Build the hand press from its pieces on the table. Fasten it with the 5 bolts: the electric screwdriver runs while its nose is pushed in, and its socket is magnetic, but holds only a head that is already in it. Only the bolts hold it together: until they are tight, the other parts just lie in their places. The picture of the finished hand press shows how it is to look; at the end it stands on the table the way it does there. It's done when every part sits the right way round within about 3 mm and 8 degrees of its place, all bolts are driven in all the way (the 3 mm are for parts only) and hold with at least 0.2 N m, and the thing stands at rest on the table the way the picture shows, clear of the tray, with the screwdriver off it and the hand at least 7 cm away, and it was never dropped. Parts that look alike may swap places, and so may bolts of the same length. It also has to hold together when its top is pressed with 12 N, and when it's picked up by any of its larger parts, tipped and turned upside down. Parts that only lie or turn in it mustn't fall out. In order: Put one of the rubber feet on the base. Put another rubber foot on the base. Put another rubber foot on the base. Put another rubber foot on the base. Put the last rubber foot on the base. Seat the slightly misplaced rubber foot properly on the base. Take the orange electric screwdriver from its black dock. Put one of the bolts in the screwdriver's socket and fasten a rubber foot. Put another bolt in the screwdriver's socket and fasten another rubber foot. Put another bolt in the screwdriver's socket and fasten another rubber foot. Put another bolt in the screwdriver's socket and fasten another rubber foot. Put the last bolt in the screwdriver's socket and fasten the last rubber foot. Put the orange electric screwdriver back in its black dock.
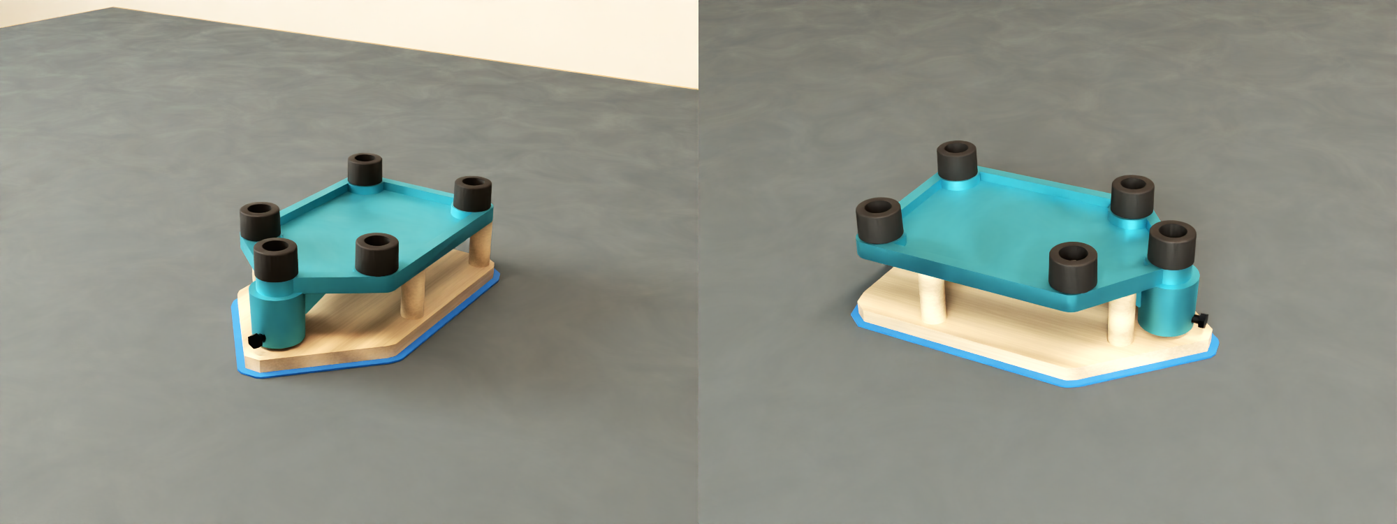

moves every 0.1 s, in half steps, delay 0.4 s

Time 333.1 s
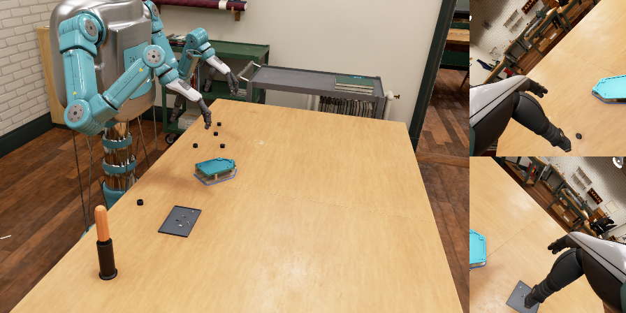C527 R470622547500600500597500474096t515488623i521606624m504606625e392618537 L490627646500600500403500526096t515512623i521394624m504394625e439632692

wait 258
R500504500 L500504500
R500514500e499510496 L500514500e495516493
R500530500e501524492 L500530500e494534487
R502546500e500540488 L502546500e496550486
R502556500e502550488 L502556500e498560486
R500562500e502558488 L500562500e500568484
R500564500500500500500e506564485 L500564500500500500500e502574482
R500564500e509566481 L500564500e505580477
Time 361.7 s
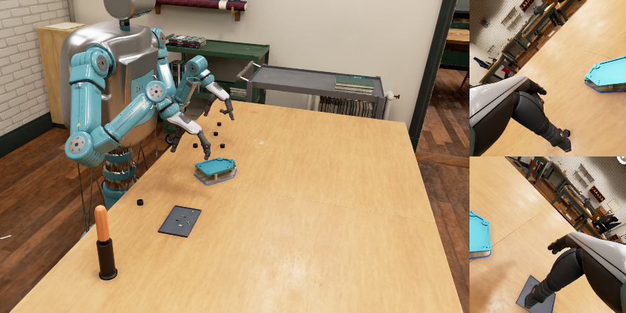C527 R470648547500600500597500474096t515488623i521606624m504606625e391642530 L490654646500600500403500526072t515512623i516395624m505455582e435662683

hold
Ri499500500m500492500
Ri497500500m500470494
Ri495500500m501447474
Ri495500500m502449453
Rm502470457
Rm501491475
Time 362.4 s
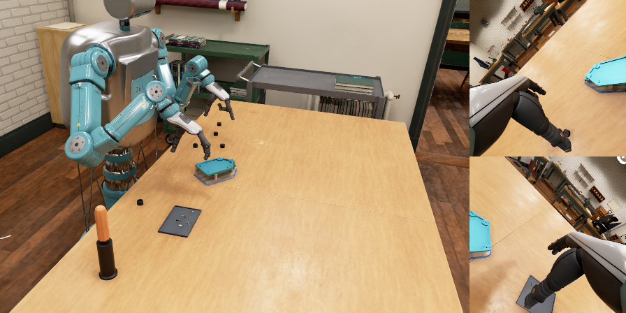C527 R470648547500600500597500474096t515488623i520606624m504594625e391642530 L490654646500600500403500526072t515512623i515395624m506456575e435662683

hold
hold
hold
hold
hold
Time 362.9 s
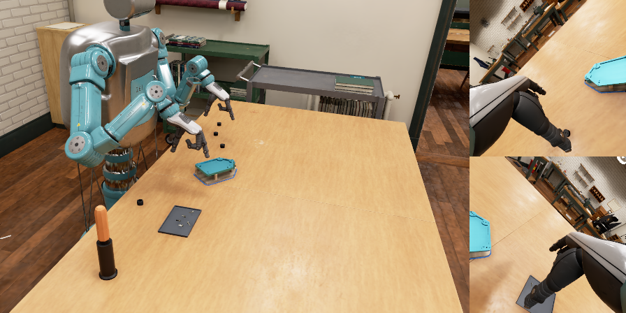C527 R470648547500600500597500474072t515488623i515605624m506544575e391642530 L490654646500600500403500526072t515512623i515395624m506456575e435662683

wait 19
Rt500501501i500494502 Lt500498501i500506502
R492508497500494500500t500507502i500487502 L500500500496502499500t500493502i500513502
R479518495500488500500t500511501i500484501 L496500499489506495500t500488501i500516501e494510517
R463528493500482500500t500512501i500488500 L492500499485508492500t500488501i500512500e491516536
R455536492500476500500t500510500i500491500 L492500499480510489500t500490500i500509500e485518551
R446544489500470500500t500510500i500489500 L492502499474512487500i500511500e476516564
R440548488500466500500t500511500i500489500 L490502499472514488500t500496499i500511500e470516575
R438550488500466500500t500510500i500491500 L488502498470514486500t500492499i500509499e467512581
R436552487500466500500t500509500 L487504494470514486500t500490500i500505500e463508586
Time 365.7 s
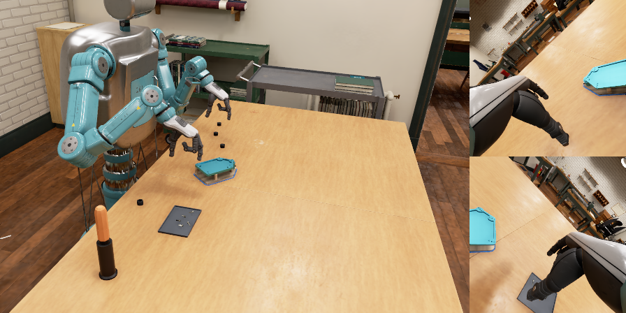C527 R465652546500600500598500481053t515498625i515589625m506544575e384642530 L490654645503600494404505529053t515502626i515411625m506456575e434664687

R436554487500466500500t500504500i500499500 L487504492470516486500t500490500e464502588
R438554486500466500500t500502499i500494499m500500499 L491504491470516486500t500501500i500501500
R438554486500466500500t501509498i501487497m500500497 L495504493469514492500t500495500i500508499m500500499
R436552487500466502500t501518497i502481495m500500497 L499506492467512496500t501487498i502515497m500500497
R442546488500468502500t500502501i500505501m500500501 L503506492468510502500t501479496i502520495
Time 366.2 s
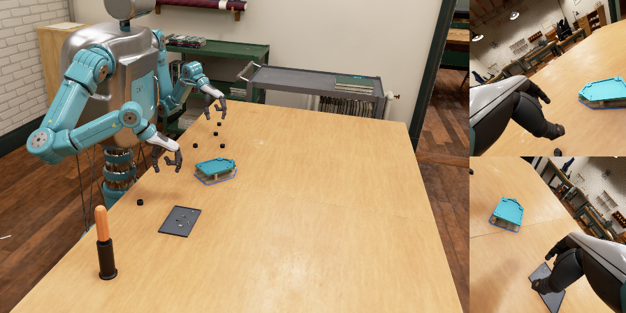C527 R448666543500600500599500514030t515514625i515575626m506544575e355641535 L487654643513593466411526537033t515488625i515425625m506456575e425667711

R452540490500474500500t499496501 L505506491467510509500t500498500i499493501m500500501
R467530492500480500500 L506506487467510511500
R477520495498486502500i499504500 L508506483467510511500
R487510496498492502500 L507506481467510511500
R496504499 L507508481467510511500
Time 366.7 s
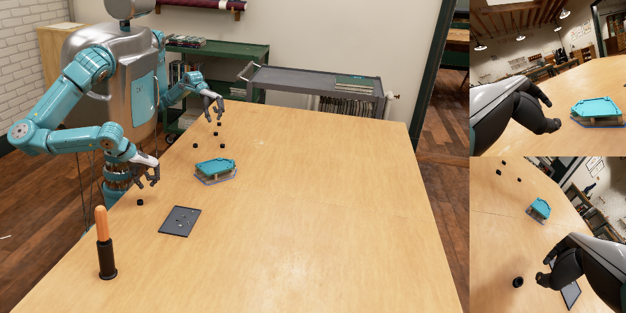C527 R432679539500600500591500542016t516524624i516566624m506543573e342637541 L486655640511579440416540537008t516472622i517442622m507456572e417666722

L507508481467510511500t500501500
L507508479467510511500
R500500500 L507508479467510511500
L505508479467510511500
L507508481467510511500
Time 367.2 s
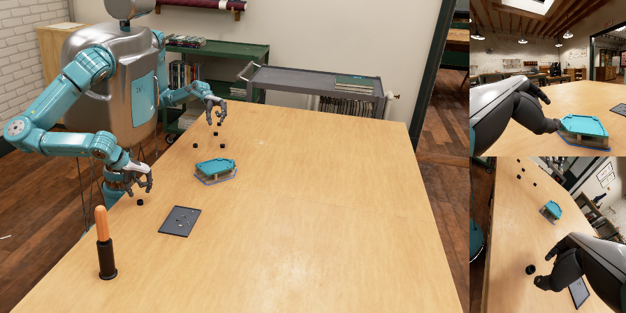C527 R428682538500600500587500550025t515519624i515574625m506544574e341636542 L487656635497558419416542533024t515480624i515426625m507456574e418664727

L507510481467510513500
L509510479467510513500
L507508477467510511500
L503506479469510508500
L502504484475508507500e495510450
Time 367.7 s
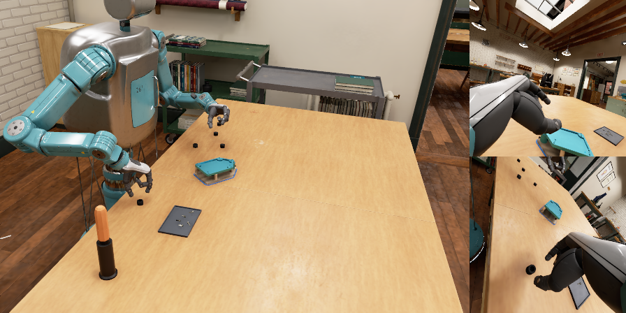C527 R428682538500600500587500550025t515519624i515574625m506544574e341636542 L489657629486534407415543529024t515481624i515426625m507456574e424662730

L502502488481506507500e504504473
L503502492486504504500
Le503500494
hold
hold
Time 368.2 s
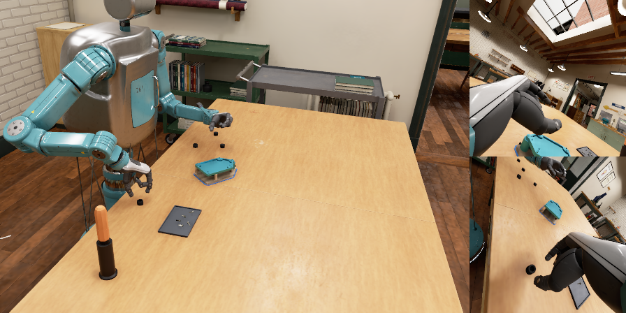C527 R428682538500600500587500550025t515519624i515574625m506544574e341636542 L490658624475505403413543524024t515481624i515426625m507456574e422667714

hold
hold
hold
hold
hold
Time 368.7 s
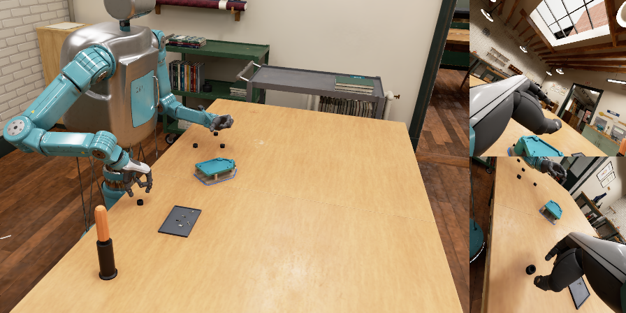C527 R428682538500600500587500550025t515519624i515574625m506544574e341636542 L490658623474500403413543523024t515481624i515426625m507456574e423667713

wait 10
R500502500
R501508504
R501516506
R501522510
R501528510
R501530508
R501528506
R500524502
R500518500
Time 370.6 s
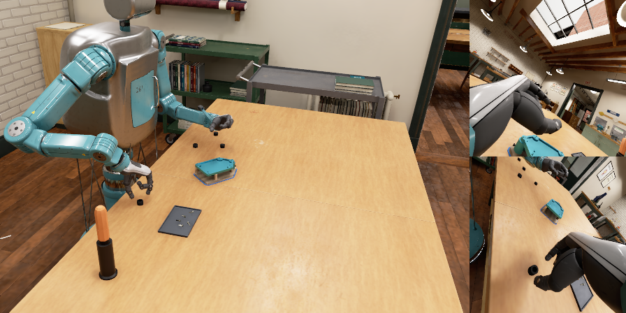C527 R428686540500600500587500550025t515519624i515574625m506544574e341638543 L490658623474500403413543523024t515481624i515426625m507456574e423667713

R500514500
R500510500
hold
hold
Rt500504500i500498500
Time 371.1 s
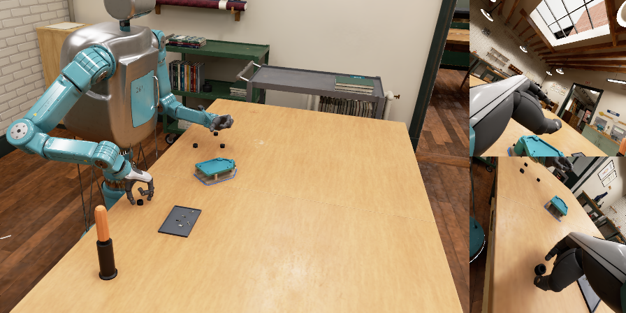C527 R429692541500600500587500550025t515519624i515574625m506544574e341640545 L490658623474500403413543523024t515481624i515426625m507456574e423667713

Rt500506500i500496500
hold
Rt500505500i500496500
Rt500504500i500496500
Rt500504500i500496500
Rt500504500i500495500
Rt500504500i500495500
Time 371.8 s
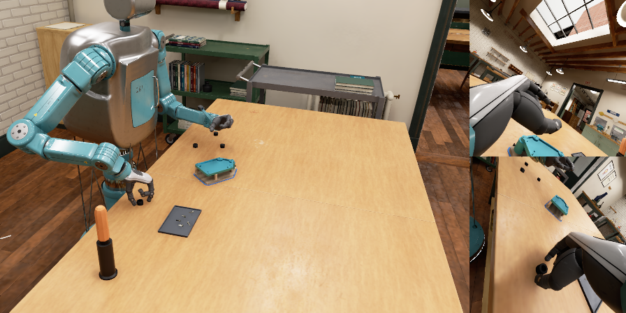C527 R429693541500600500587500550019t515523624i515572625m506544574e341640545 L490658623474500403413543523024t515481624i515426625m507456574e423667713

Rt500504500i500494500
Rt500504500i500494500
Rt500504500i500493500
Rt500504500i501492499
Rt500504500i501491499
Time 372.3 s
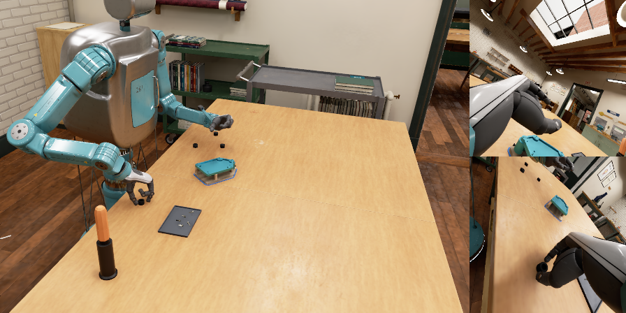C527 R429693541500600500587500550013t515529624i515569626m506544574e341640545 L490658623474500403413543523024t515481624i515426625m507456574e423667713

Rt500501500i501494499
Rt500505498i501491498m500500499
Rt501509497i502488497m500500497
Rt501511496i502487496
Rt501511497i502486496m500500497
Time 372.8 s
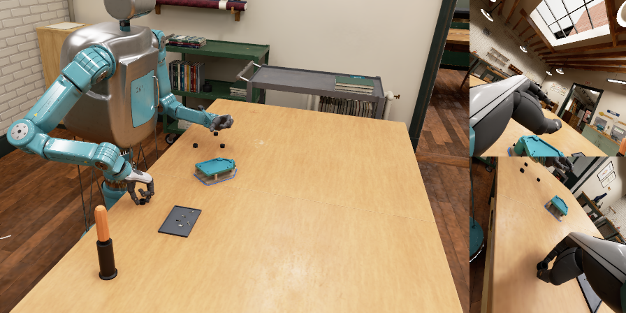C527 R429693541500600500587500550007t515533625i515565626m506544574e341640545 L490658623474500403413543523024t515481624i515426625m507456574e423667713

Rm500500497
Rm500500497
Rm500500497
Rm500500497
Rm500500497
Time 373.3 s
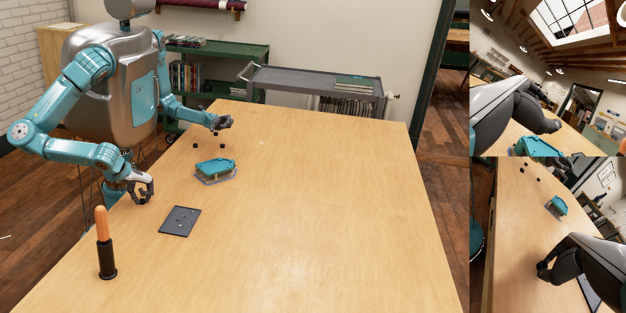C527 R429693541500600500587500550005t515533624i515564626m506544571e341640545 L490658623474500403413543523024t515481624i515426625m507456574e423667713

Rm500500497
Rm500500497
hold
Rm500501498
hold
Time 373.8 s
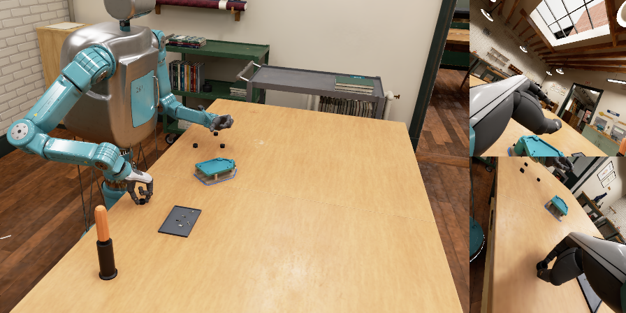C527 R429693541500600500587500550005t515533624i515563626m506544566e341640545 L490658623474500403413543523024t515481624i515426625m507456574e423667713

hold
Rt501506498i501493498
Rt500501500i500499500
Rt500499500i500501500m500499501
R498504498t500499500i500502500
Rt500498500i500503500
Rt500498500i500503500
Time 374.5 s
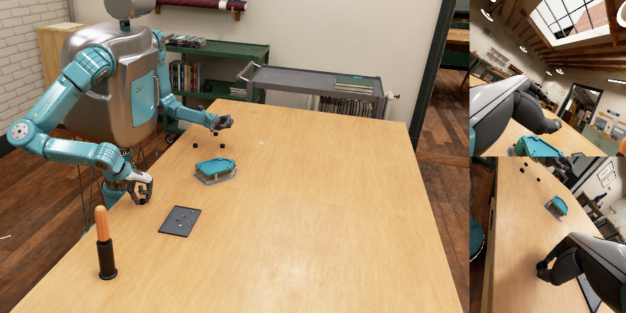C527 R429693541500600500587500550007t515533624i515564626m506545563e341640545 L490658623474500403413543523024t515481624i515426625m507456574e423667713

Rt500492500i500508500m500500502
Rt500491500i500509500m500499505
Rt500491500m500500506
Rt500493500i500506500m500500506
Rm500500506
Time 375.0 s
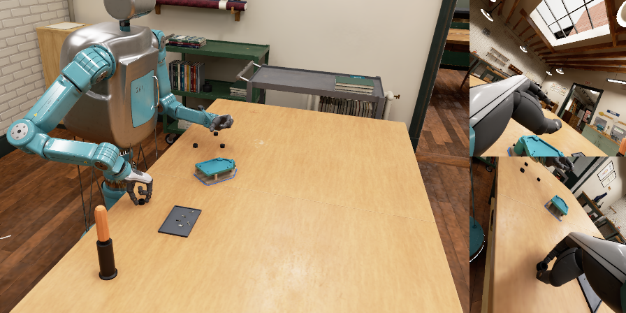C527 R429693541500600500587500550011t515529624i515566625m506544564e341640545 L490658623474500403413543523024t515481624i515426625m507456574e423667713

R501502504
Rt500504500i500499500
Rt500509499i500493499m500500499
Rt501514498i501489498m500500497
hold
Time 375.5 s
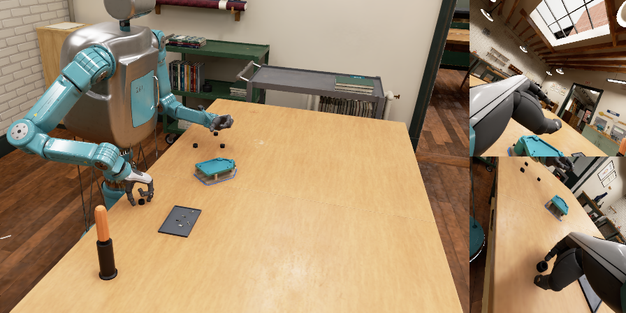C527 R429693541500600500587500550024t515520624i515573625m506543573e341640545 L490658623474500403413543523024t515481624i515426625m507456574e423667713

R500500500t501508498i501494499m500500497
Rt500505499i500495500m500500497
Rm500500497
Rt500505499i500494499m500500497
Rt501507499i501493498m500500497
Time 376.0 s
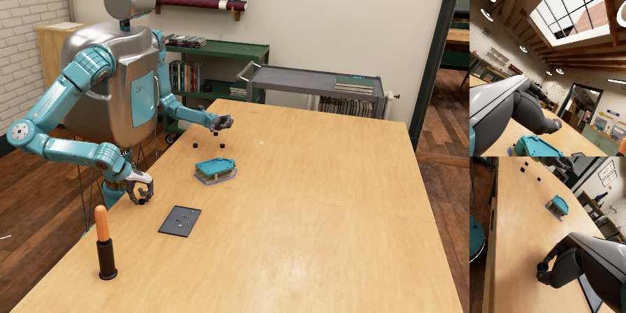C527 R429693541500600500587500550008t516531623i516564624m506543571e341640545 L490658623474500403413543523024t515481624i515426625m507456574e423667713

Rm500500497
Ri501493498m500500497
Rt500508498m500501498
Ri501493498m500501498
Rm500501499
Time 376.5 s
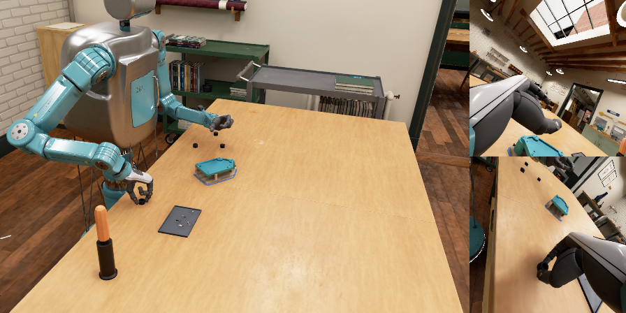C527 R429693541500600500587500550007t516532623i516563624m507543566e341640545 L490658623474500403413543523024t515481624i515426625m507456574e423667713

Rm500501499
hold
hold
hold
Rt501508498
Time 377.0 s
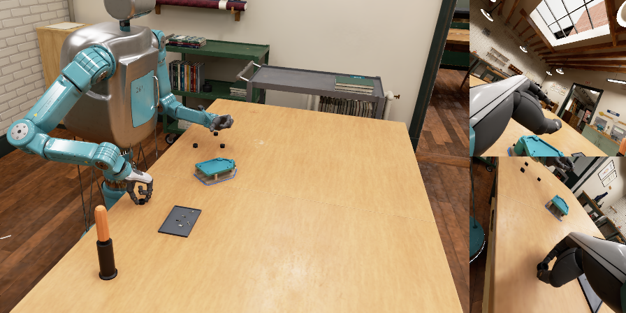C527 R429693541500600500587500550007t515532624i516563624m507545563e341640545 L490658623474500403413543523024t515481624i515426625m507456574e423667713

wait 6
R500496500
R500484500
R500470502
R503458504
R507454507502502502500
R514460514505504503500
R521470519509510507500
R521482519516516512500
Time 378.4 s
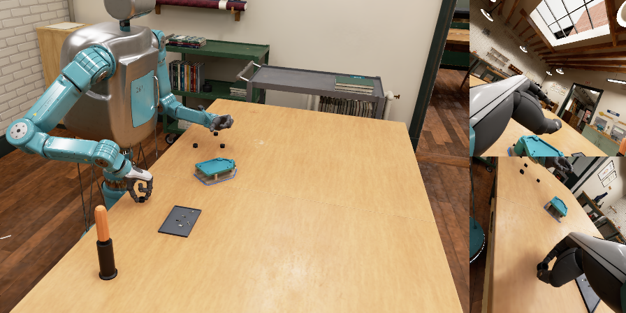C527 R429689542500600500587500550007t515532624i516563624m507545563e341638544 L490658623474500403413543523024t515481624i515426625m507456574e423667713

R523490519521522517500
R528492524523522519500
R532490530523522517500e542516484
R535488532521524517500
R533488534521524517500
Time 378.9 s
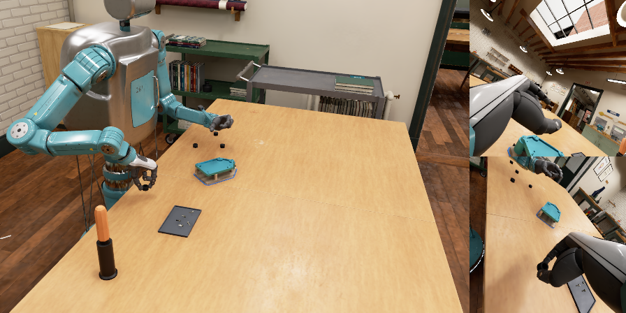C527 R433680546493599509591502542007t515532624i516563624m507545563e346638539 L490658623474500403413543523024t515481624i515426625m507456574e423667713

R533488532523524517500
R533488532523522517500
R533488534523522517500
R533488534523524517500
R533488534523524517500
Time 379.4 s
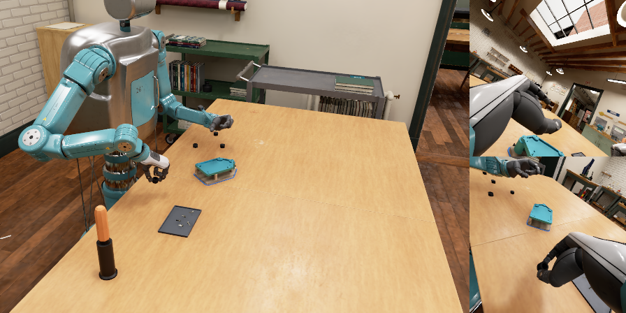C527 R440678554482594528596511525007t515532624i516563624m507545563e355641535 L490658623474500403413542523024t515481624i515426625m507456574e423667713

R531488532521522517500
R531490532521522517500
R533490534521524517500
R533488534523524517500
R531488532523524517500
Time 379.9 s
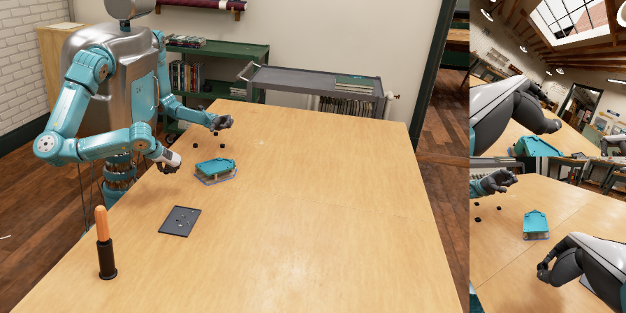C527 R449674564476581553597525507007t515532624i516563624m507545563e368646535 L490658623474500403413543523024t515481624i515426625m507456574e423667713

R529490532521524517500
R531490534521524517500e532522524
R531490534523522517500
R529490534523522517500
R529488534521524517500
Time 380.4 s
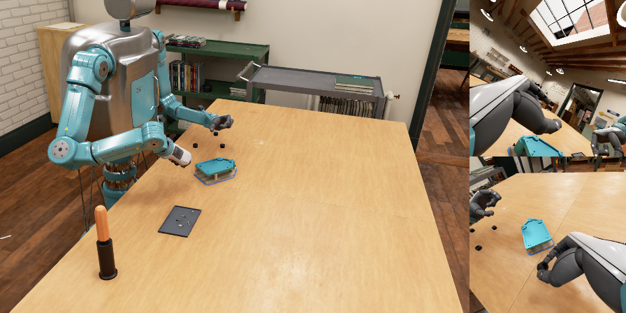C527 R456671573476567571592539494007t515532624i516563624m507545563e375649537 L490658623474500403413543523024t515481624i515426625m507456574e423667713

R529490534521524519500
R529490532521524517500
R529490532523522517500
R529488534523522517500
R529488536521524517500
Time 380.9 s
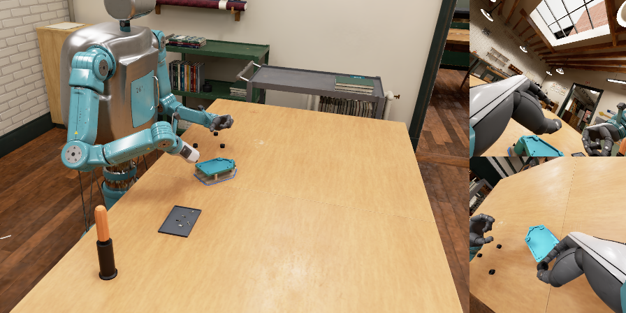C527 R465667584485546587581557484007t515532624i516563624m507545563e384655544 L490658623474500403413543523024t515481624i515426625m507456574e423667713

R529490536521524517500
R527490537523524517500
R527490535523524519500
R527490535521522519500
R529490536521522517500
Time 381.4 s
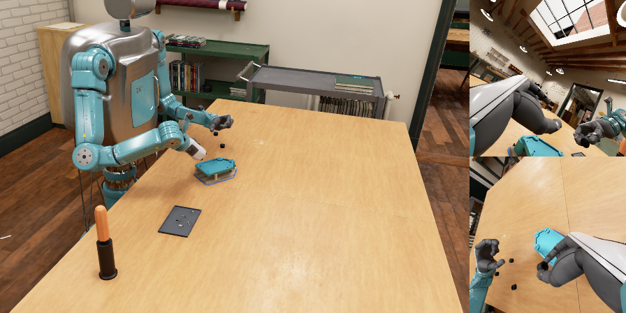C527 R473663593498526596567572481007t515532624i516563624m507545563e389659551 L490658623474500403413543523024t515481624i515426625m507456574e423667713

R527492537520522515500
R522492531518520514500
R517494524514516512500
R512494516509512509500
R508496511507506505500
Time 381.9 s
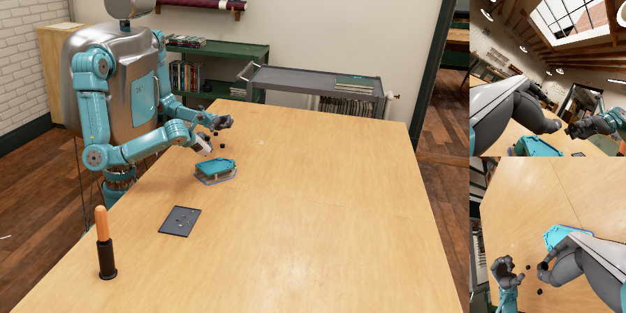C527 R481660601514510599551584485007t515532624i516563624m507545563e393662559 L490658623474500403413543523024t515481624i515426625m507456574e423667713

Rt502508498
hold
hold
Rt501508498
hold
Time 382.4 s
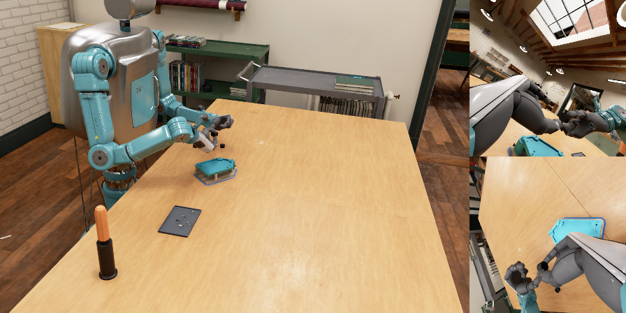C527 R485658607526500597541591489007t515532624i516563624m507545563e395664565 L490658623474500403413543523024t515481624i515426625m507456574e423667713

hold
Rt500507498i501492498
hold
hold
Rt500508498
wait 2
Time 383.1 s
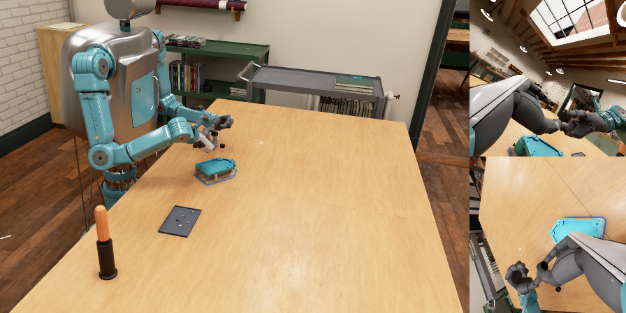C527 R485658607526500597541590489007t516532624i516563624m507545563e395664565 L490658623474500403413543523024t515481624i515426625m507456574e423667713

hold
hold
hold
hold
hold
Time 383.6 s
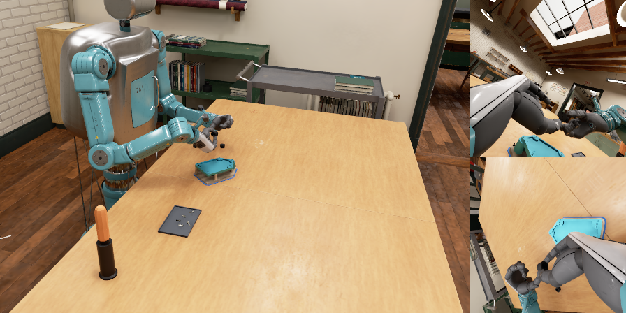C527 R485658607526500597541590489007t515532624i516563625m507545563e395664565 L490658623474500403413543523024t515481624i515426625m507456574e423667713

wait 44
L499502504502500500500
R502500498497494496500 L498504518508500499500
R503500495497486490500 L499506534516498498500
R503500494496480486500 L501510550522498497500
R503500492494476483500 L500510561525498495500
R505500491493472479500 L500512571531498494500
R505498491493470479500 L498514577533496493500e512452603
R505498491493470479500 L499514579534496495500
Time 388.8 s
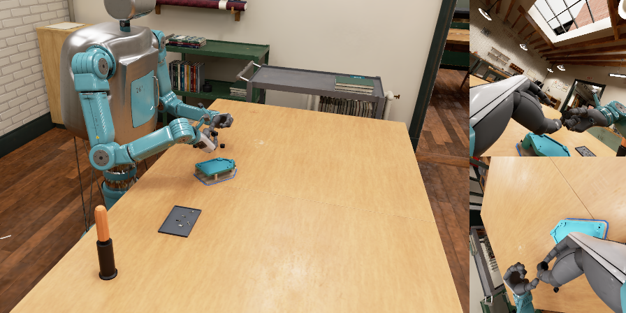C527 R486658607519500598546588491007t515532624i516563625m507545563e396663564 L490659628475508403413541526024t515481624i515426625m507456574e423666718

R503498492493470479500t501507498 L498514577534498495500
R503498492493470479500 L500514575535498493500
R505498491493470477500i501491498 L500514575535498493500
R505498491493470477500 L498514575535498493500
R505498491493470479500t501508498 L498514575534496495500
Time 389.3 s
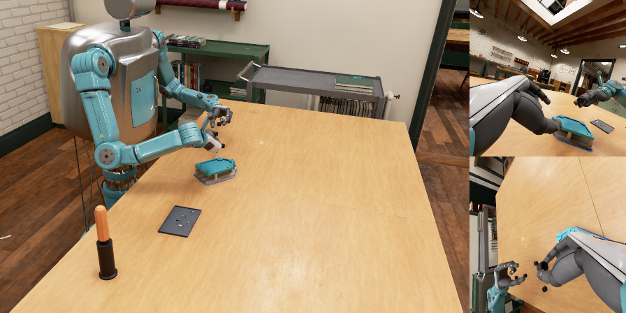C527 R486658605491506599564577501007t515532624i516563625m507545563e404659558 L490664649479539410414536536024t515481624i515426625m507456574e425652747

R503498494493470479500 L498516575534496495500
R503498494493470479500 L498516575535498493500
R503498494491470479500 L498516575535498493500
R503498494491470479500 L500514571534498495500
R503498495493472479500 L499514567532498496500
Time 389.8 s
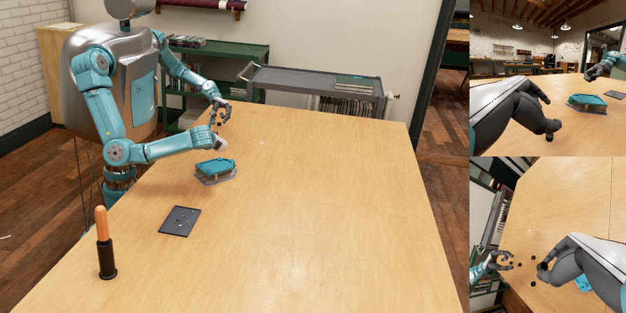C527 R486658602467516593576563516007t516532624i516563625m507545563e412655555 L490669670485566427414528543024t515481624i515426625m507456574e428632766

R501498496495474480500 L498514563529498494500
R501498496494476483500 L498514557527498494500e500446512
R501496494494478483500 L497512553528498496500
R501496496494476483500 L498512559528498496500
R501498496493474481500 L499514567531498494500
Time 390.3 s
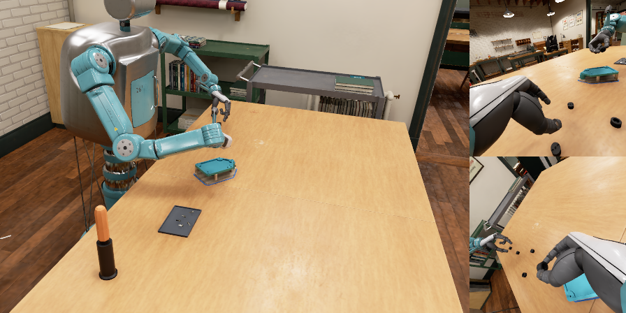C527 R486658600448530580580550533007t516532624i516563625m507545563e421649554 L490674689490586449415519549024t515481624i515426625m507456574e433606775

R501498494493470481500 L500518573533496493500
R501498494493470479500 L500518575536496495500
R501498494493470479500 L500518573534496495500
R501498494493470479500e523470491 L500516561530498496500
R501498494493470479500 L499512549526498496500
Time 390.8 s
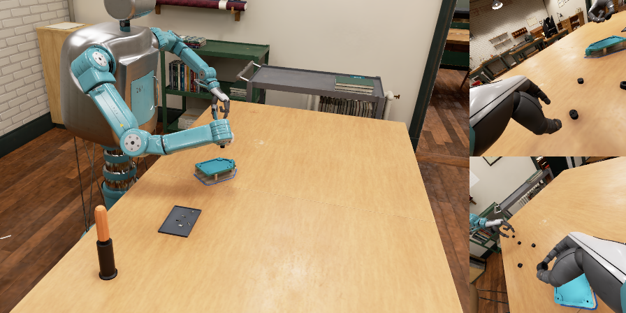C527 R485658598437543565578539549007t516532624i516563625m507545563e427644554 L490678706496596473414510551024t515481624i515426625m507456574e421609776

R499498494493470477500e518470487 L499510534518498498500
R499500496493468477500 L499508522512498496500e483514496
R499500496493470479500 L499504510
R497500496493470479500e514482496 L500500502502500500500
R497500496493470479500e511478488
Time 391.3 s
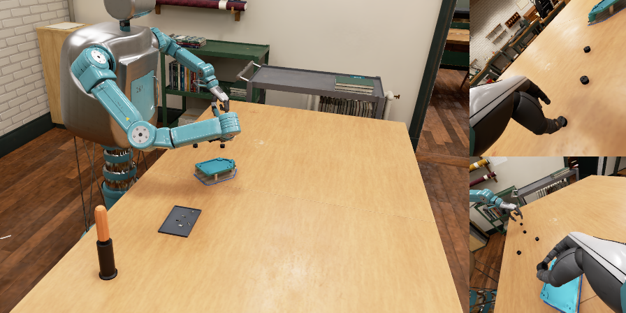C527 R485658596433560543568528568007t516532624i516563625m507545563e433638552 L490682722499600497413501550024t515481624i515426625m507456574e415610776

R497500494493470479500
R499502494495470480500
R499500494500468482500e512482498
R499502494504466485500e514478496
R499502492508466487500e514476496
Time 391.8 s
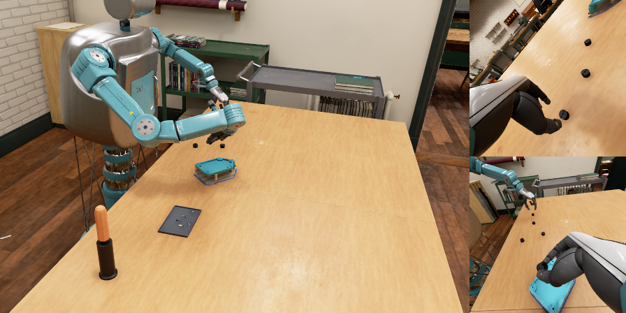C527 R485659594437575521552520583007t516532624i516563625m507545563e436632551 L490682723500600500413500550024t515481624i515426625m507456574e413612776

R497504492511466488500e514476498
R497504492511466488500
R499506492509464489500e515482506
R499506492509464489500
R497504490509466489500e512478502
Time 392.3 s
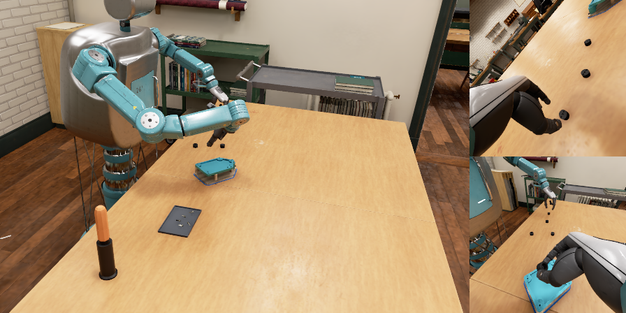C527 R485660591445583506526511596007t516532624i516563625m507545563e440627550 L490682723500600500413500550024t515481624i515426625m507456574e413612776

R497506492510466486500e510476501
R497506490510466486500
R499508492509464489500e513480504
R497508492509464489500
R497508490509466489500e509484507
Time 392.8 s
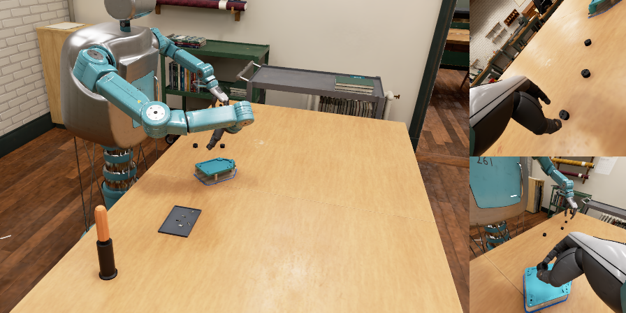C527 R485662589454589497495501600007t516532624i516563625m507545563e443622552 L490682723500600500413500550024t515481624i515426625m507456574e413612776

R497508490511466488500i501491497
R497506490511464488500e508482503
R497508490509464489500t500508498
R499508490509466489500e506480497
R497508490509466489500
